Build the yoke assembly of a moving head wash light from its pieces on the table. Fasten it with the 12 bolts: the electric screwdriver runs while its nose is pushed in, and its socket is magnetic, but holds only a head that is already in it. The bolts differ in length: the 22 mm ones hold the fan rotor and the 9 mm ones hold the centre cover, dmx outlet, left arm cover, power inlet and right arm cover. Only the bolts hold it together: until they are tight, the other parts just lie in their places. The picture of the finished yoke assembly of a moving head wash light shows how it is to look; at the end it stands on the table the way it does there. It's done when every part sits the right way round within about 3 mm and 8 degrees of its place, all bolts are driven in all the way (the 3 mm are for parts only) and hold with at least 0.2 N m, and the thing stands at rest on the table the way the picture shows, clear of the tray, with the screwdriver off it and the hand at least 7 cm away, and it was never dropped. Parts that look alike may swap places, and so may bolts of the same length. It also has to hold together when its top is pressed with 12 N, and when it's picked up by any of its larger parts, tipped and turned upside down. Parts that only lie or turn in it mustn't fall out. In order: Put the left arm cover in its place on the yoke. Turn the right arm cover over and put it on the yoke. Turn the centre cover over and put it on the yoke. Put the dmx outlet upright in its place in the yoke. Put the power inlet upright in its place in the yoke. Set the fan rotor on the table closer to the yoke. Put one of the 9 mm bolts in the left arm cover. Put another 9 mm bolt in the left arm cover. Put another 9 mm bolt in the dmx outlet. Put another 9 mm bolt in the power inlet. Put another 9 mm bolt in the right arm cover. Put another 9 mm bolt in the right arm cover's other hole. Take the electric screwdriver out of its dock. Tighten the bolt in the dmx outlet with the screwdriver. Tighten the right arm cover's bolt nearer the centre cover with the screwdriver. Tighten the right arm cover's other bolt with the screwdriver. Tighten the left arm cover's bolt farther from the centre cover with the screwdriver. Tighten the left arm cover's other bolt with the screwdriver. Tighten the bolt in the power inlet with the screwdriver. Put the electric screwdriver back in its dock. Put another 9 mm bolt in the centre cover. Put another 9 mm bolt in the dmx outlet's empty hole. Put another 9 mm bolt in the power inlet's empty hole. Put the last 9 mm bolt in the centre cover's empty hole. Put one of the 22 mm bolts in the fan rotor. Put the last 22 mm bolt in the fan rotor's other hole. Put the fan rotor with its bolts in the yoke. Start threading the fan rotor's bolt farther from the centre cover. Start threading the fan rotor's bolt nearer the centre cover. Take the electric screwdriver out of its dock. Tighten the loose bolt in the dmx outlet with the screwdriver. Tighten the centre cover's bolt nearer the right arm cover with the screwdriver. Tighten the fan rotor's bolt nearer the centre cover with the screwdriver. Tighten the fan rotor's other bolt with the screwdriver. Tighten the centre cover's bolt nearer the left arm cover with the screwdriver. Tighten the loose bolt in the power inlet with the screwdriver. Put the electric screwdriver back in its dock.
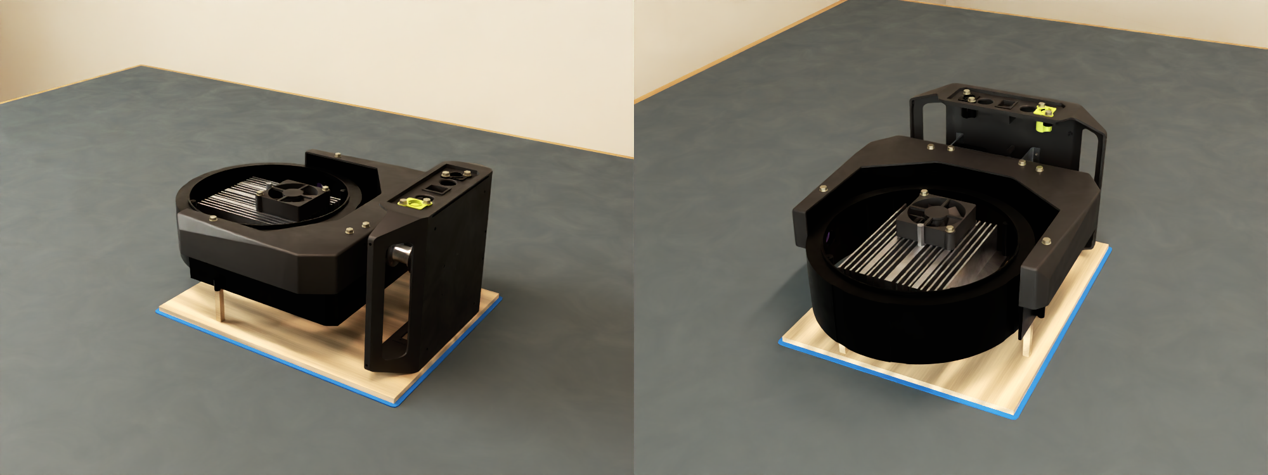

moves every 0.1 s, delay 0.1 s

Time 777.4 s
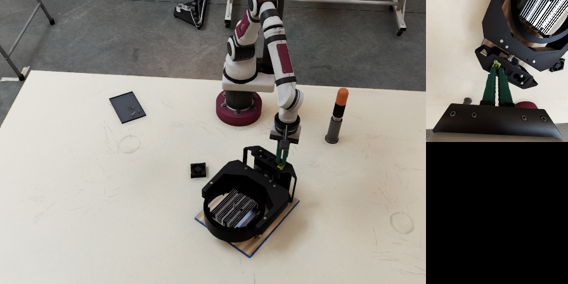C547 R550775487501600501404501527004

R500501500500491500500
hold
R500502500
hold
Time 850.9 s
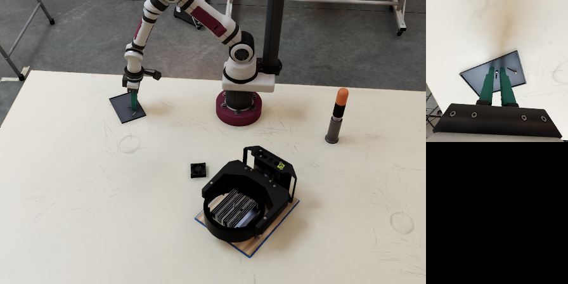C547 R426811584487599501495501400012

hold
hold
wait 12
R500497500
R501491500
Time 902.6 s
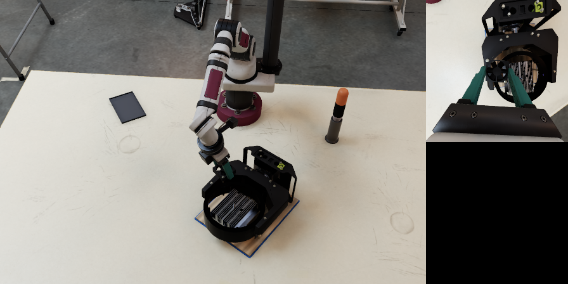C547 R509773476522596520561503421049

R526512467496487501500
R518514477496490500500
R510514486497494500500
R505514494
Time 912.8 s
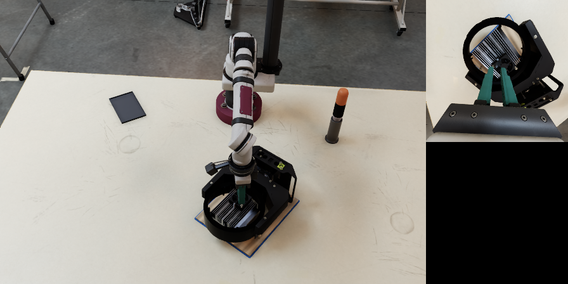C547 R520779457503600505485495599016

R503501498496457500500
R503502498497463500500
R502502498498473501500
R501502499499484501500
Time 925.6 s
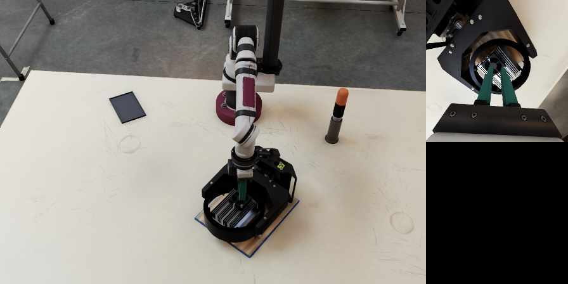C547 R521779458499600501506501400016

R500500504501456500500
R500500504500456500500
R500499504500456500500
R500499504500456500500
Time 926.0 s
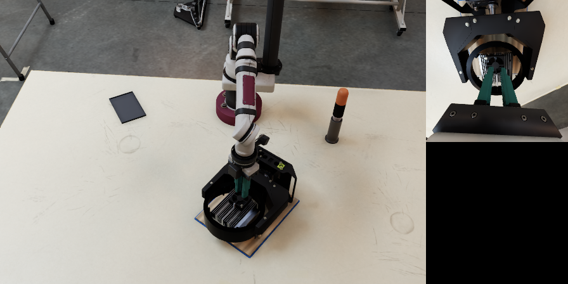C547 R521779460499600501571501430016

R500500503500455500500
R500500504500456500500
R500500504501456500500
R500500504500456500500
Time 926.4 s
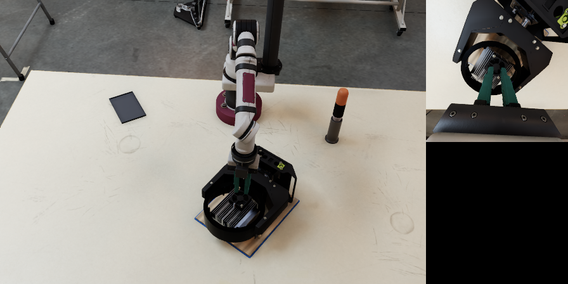C547 R522779462499600500598501480016

R500500504500456500500
R499499504500456500500
R500499504500455500500
R500500504500455500500
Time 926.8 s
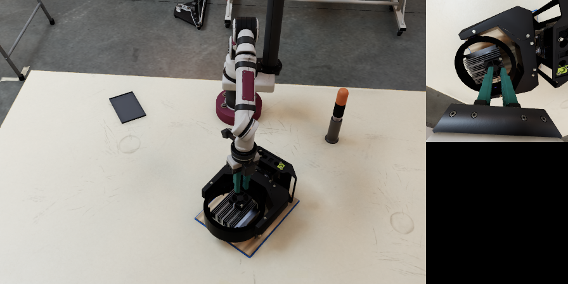C547 R521778465499600499590501544016

R500500504500456500500
R499500504500456500500
R500500505500456500500
R500499505500456500500
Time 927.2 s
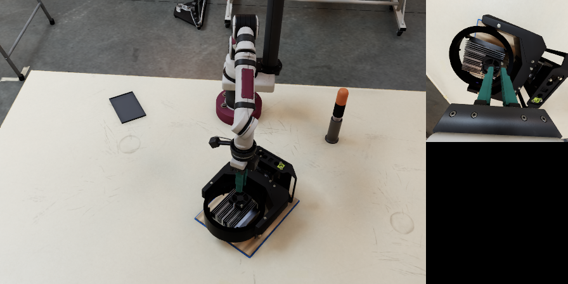C547 R521778467500600499537500593016

R500499505500455501500
R500500505500456501500
R500500505500456500500
R500501505500456500500
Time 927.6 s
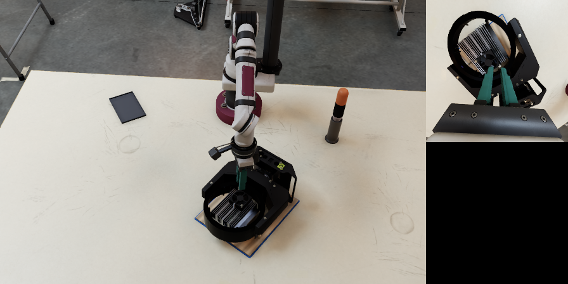C547 R520778470500600500473500596016

R500502505500457500500
R500502505500462500500
R499503504500472500500
R500503502500483500500
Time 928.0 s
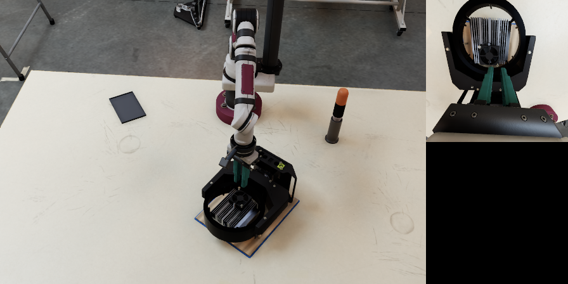C547 R519779471500600500424500565016

R500502501500492500500
hold
hold
hold
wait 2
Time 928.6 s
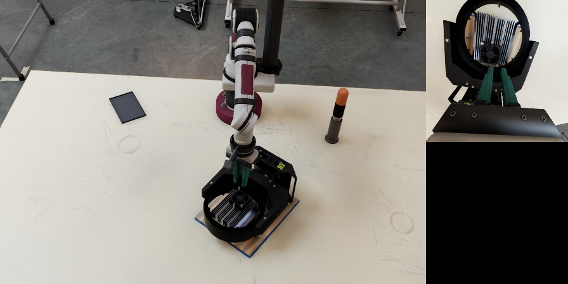C547 R519780472500600500417500556016

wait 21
R499502499
R498506497
R498508496
R498507497
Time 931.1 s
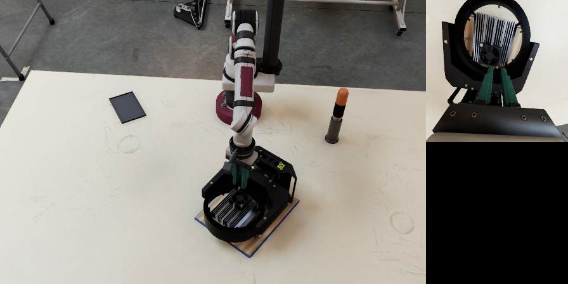C547 R518781471500600500417500556016

R499506499
R500504500
R500502500
hold
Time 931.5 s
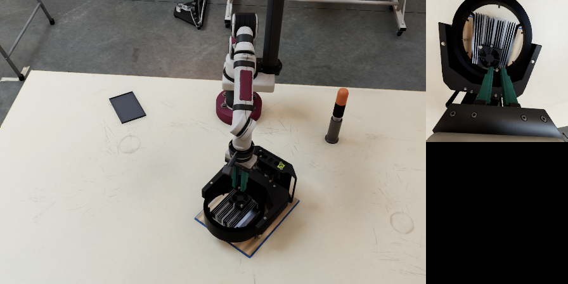C547 R518783470501600500418500557016

hold
R500500500500500500484
hold
hold
hold
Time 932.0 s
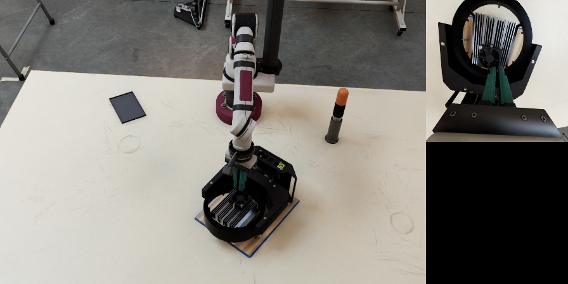C547 R518784470501600500418500557006

hold
hold
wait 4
R500500500500496500500
R500500500500491500500
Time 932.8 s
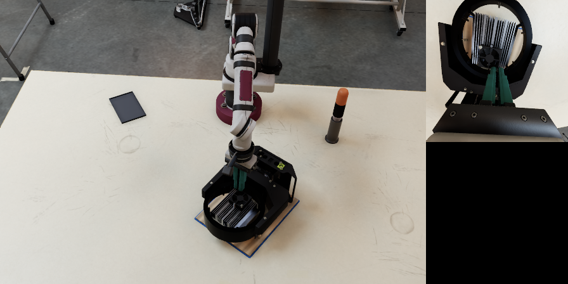C547 R518784470501600500417500556005

R500501500500492500500
hold
hold
R500502499
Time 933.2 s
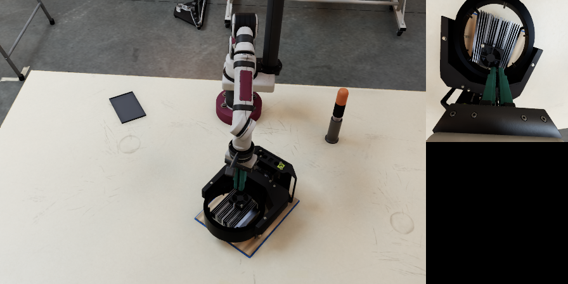C547 R518784470500600500413500549005

hold
R500502500
hold
R500502501
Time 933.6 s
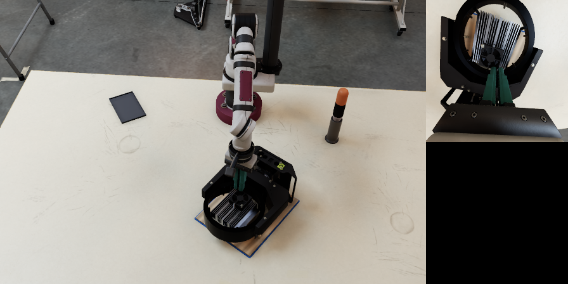C547 R518784470500600500413500549004

hold
R499501500
R500502500
hold
R500502500500502500500
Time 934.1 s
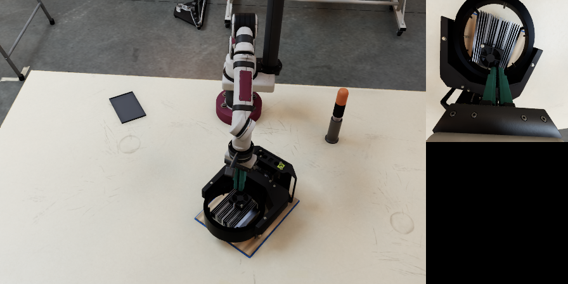C547 R518784470501600500413500549004

R500502500500505500500
R500502500500520500500
R500502500500539500500
R500502500500551500500
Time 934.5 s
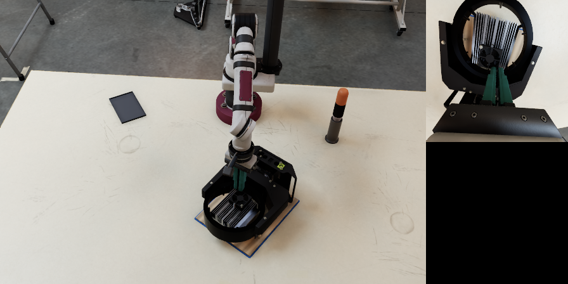C547 R518784470501600500420500559004

R500502500500554500500
R500502500500554499500
R500502500500555499500
R500502500500555500500
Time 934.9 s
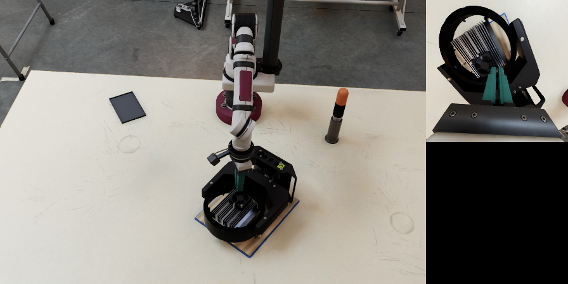C547 R519784471501600499482501598004

R501502500501554500500
R501502500501554500500
R501502500500554500500
R501502500499555499500
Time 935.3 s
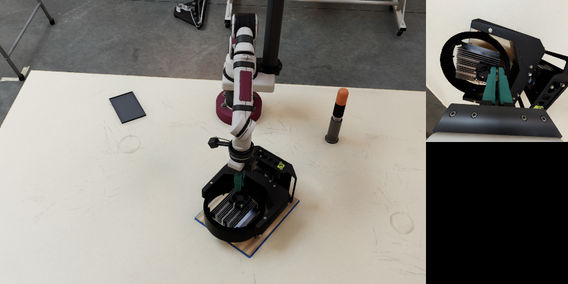C547 R520784471500600500558500582004

R500503499500554499500
R500502499500555499500
R500502500500555500500
R500502500500554500500
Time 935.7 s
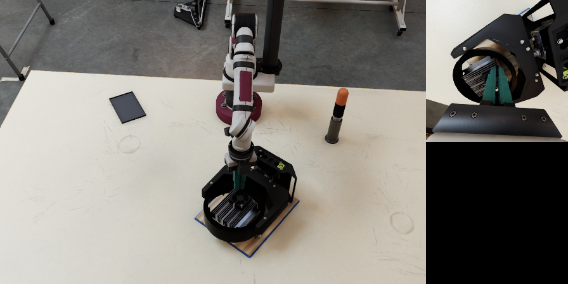C547 R520784470500600500599500517004

R500502499500554500500
R500502499500554500500
R500502499499555500500
R499502500499555500500
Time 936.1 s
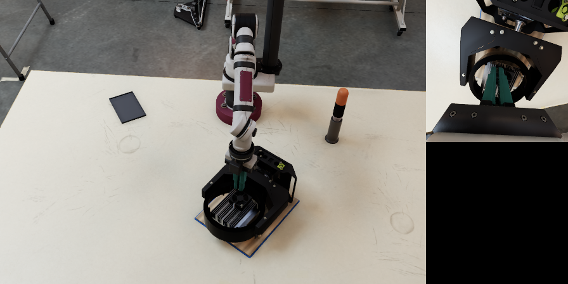C547 R520784469499600500581501442004

R499502500500554500500
R499502500500554500500
R499502500500555500500
R499502500500554500500
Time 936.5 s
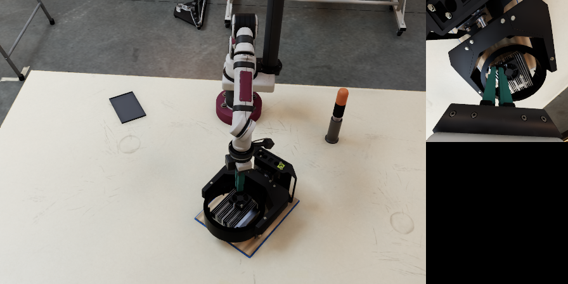C547 R520784468499600501515501401004

R499502500500554500500
R499502500500554500500
R499502500500554500500
R500502500500555501500
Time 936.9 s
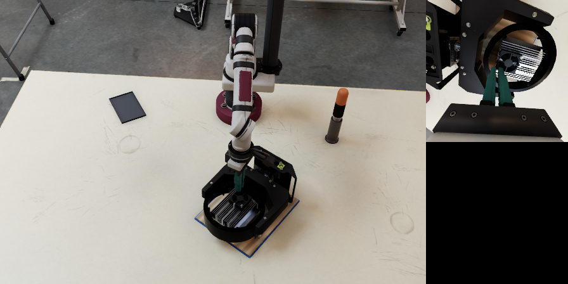C547 R518784469500600501441501419004

R500502500500555501500
R500502500500554500500
R500502500500554499500
R500502500500539500500
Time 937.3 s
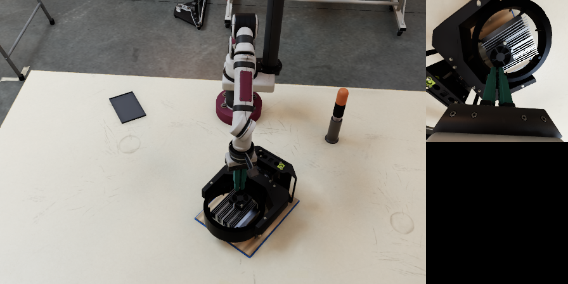C547 R518784469500600501401500486004

R500502500500518500500
hold
hold
hold
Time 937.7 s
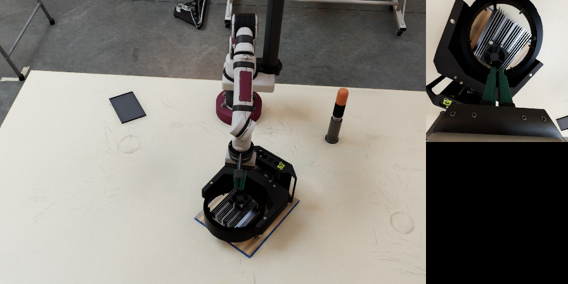C547 R518784470501600501402501521004

R500501500
R500500500
R500499500
hold
R500498500
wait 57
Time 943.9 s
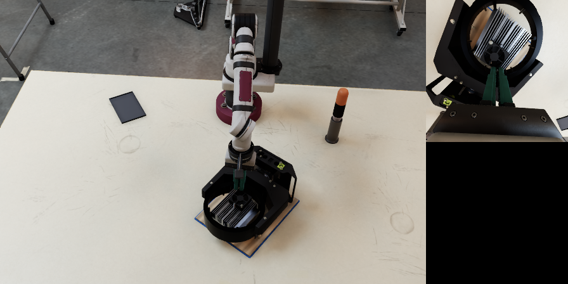C547 R518784470501600501402501521004

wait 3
R500498500500500500514
R500498500500500500505
hold
hold
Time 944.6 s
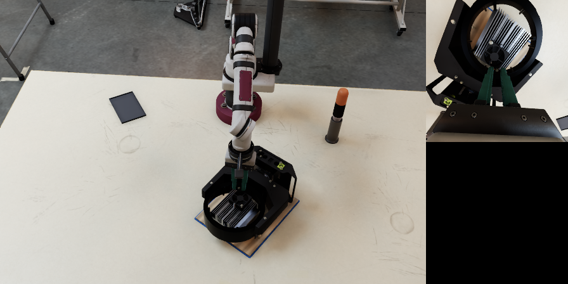C547 R518784470501600501402501521016

R500500500
R500494500
R501487501
R509480506501498500500
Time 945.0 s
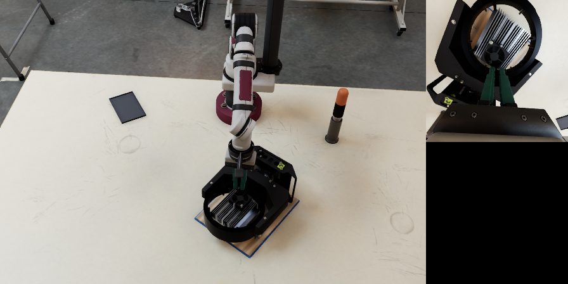C547 R518783470501600501402501521009

R520475511502495500500
R532476517504493499500
R539480522505491498500
R545484524506490498500
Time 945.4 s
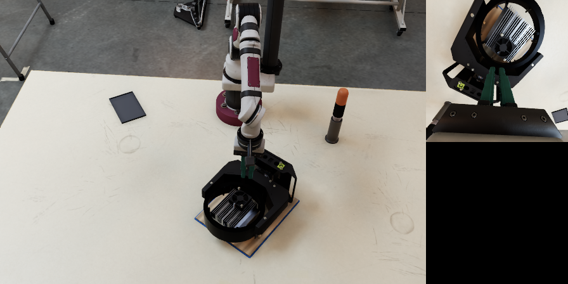C547 R525773474501600503401500515009

R547487524506489498540
R548490525506488498540
R549491525506488499540
R549493524507488499539
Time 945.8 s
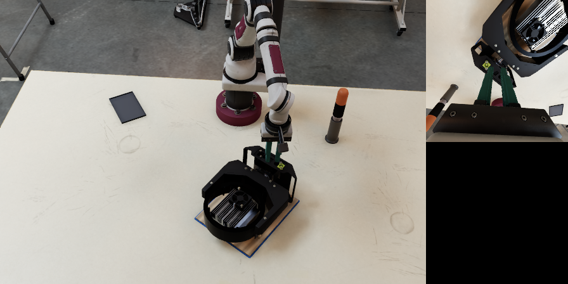C547 R542767482501600509400501501016

R548495524507488499500
R547496524507487499500
R547497526506487499500
R547498527506487499500
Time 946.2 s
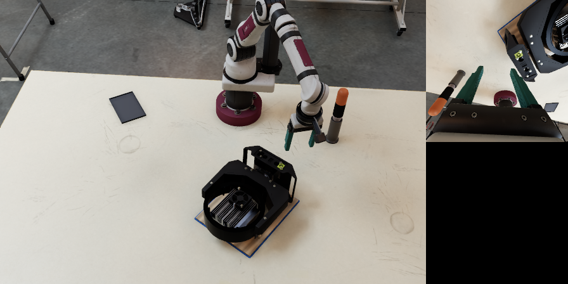C547 R565764493498598519402502481062

R547499528506487499500
R545501529507487500500
R543502531506486501500
R542502533506486502500
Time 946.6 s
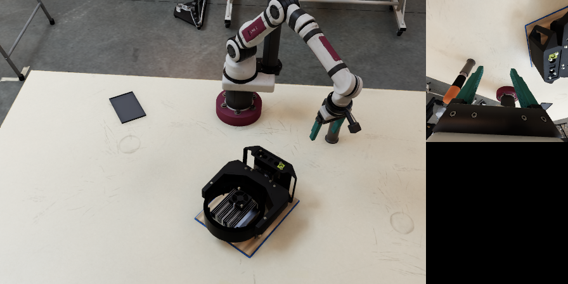C547 R584764505493596526407503462062

R541502535506486502500
R537503537506486502500
R533502540505485503500
R527499544505484505500
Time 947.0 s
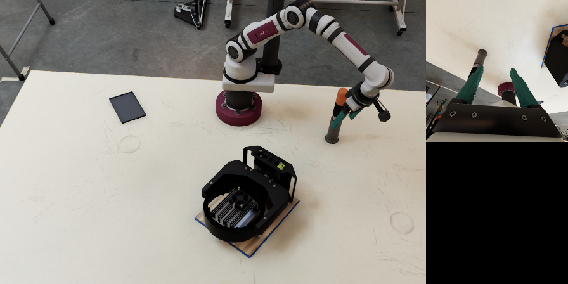C547 R601764519483594530417503444062

R521499546505484505500
R508504542504486505500
R496509534503489505500
R492512521
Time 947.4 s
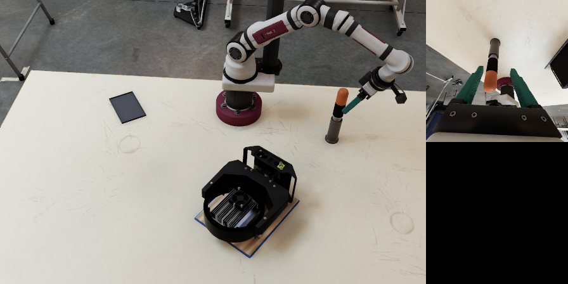C547 R610764535470591530430501429062

R493513511
R496508504
R499503501
hold
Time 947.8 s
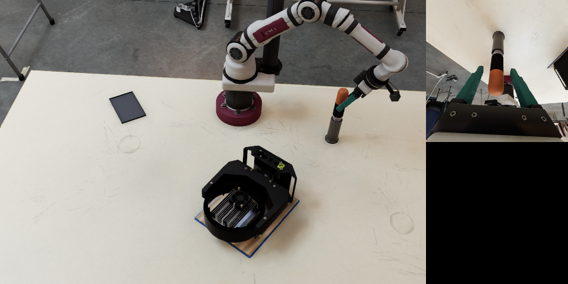C547 R607769543465589529435500424062

hold
hold
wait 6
R499502501
R497508502
